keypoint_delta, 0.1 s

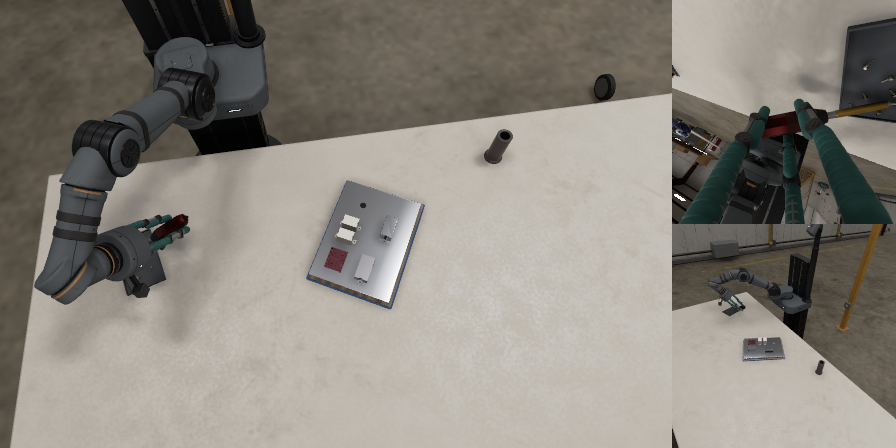R -404 926 389, 25 75 61, -48 64 -60, 45. Base. Camera 1002, -2 92 40, 100 2 0

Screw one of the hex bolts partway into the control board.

R500502502488510493503490510
